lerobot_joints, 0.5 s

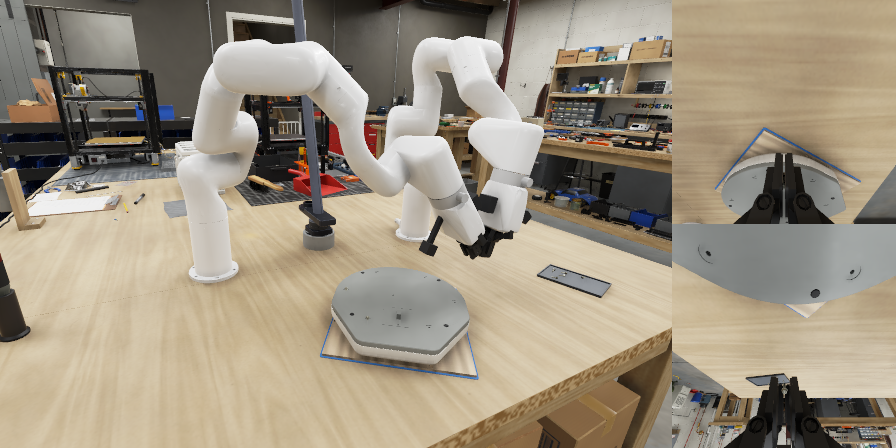R joints 31 27 21 110 34 23 110, 436 186 135, 0 56 -83, -100 0 0, 11. L joints 40 -9 -32 145 12 41 90, 436 238 125, 0 -22 -98, 100 0 0, 2. Camera 978 -419 456, -84 41 -34, 43 90 2
{"right_j1.pos": 31.5, "right_j2.pos": 26.5, "right_j3.pos": 21.2, "right_j4.pos": 109.6, "right_j5.pos": 33.6, "right_j6.pos": 22.8, "right_j7.pos": 109.8, "right_grip.pos": 13, "left_j1.pos": 40.2, "left_j2.pos": -9.0, "left_j3.pos": -31.8, "left_j4.pos": 144.9, "left_j5.pos": 12.0, "left_j6.pos": 41.5, "left_j7.pos": 89.7, "left_grip.pos": 2}

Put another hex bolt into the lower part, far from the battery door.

{"right_j1.pos": 32.3, "right_j2.pos": 28.6, "right_j3.pos": 21.1, "right_j4.pos": 108.6, "right_j5.pos": 33.4, "right_j6.pos": 21.5, "right_j7.pos": 109.8, "right_grip.pos": 13, "left_j1.pos": 40.2, "left_j2.pos": -9.0, "left_j3.pos": -31.8, "left_j4.pos": 144.9, "left_j5.pos": 12.0, "left_j6.pos": 41.5, "left_j7.pos": 89.7, "left_grip.pos": 1}
